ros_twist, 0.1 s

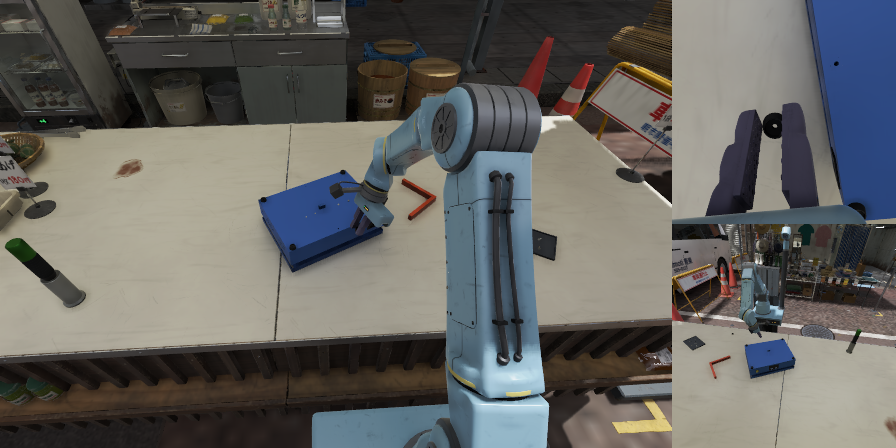R 573 99 125, -18 38 -91, 91 42 -1, 16. Base. Camera 21 180 704, 69 -4 -72, -6 -100 0

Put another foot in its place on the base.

twist: {linear: {x: 0.016, y: 0.095, z: -0.023}, angular: {x: -0.02, y: -0.03, z: 0.28}}
gripper: {position: 0.011}
cmd_vel: {linear: {x: 0.000, y: 0.000}, angular: {z: 0.00}}
